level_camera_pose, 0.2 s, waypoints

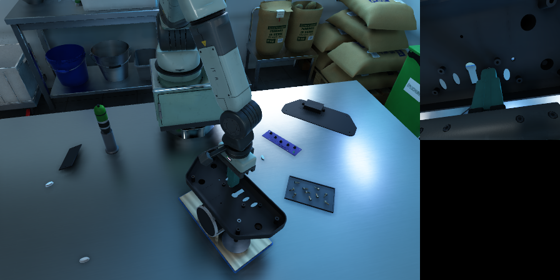R 74 628 491, 0 100 0, -60 0 80, 0. Camera 1517, 1 69 72, 100 -2 0
R519657373500600500440500580000

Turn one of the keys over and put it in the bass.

R519658373
